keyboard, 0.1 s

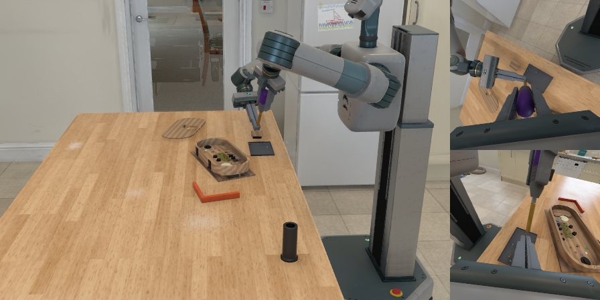R 123 711 2093, 23 62 -75, -96 0 -29, 2. L 144 592 2014, -11 86 50, 60 46 -66, 34. Base. Camera 1562, 0 36 93, 100 1 0

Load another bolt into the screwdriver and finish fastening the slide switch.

R> a1 r1 L> d1 f1 x10
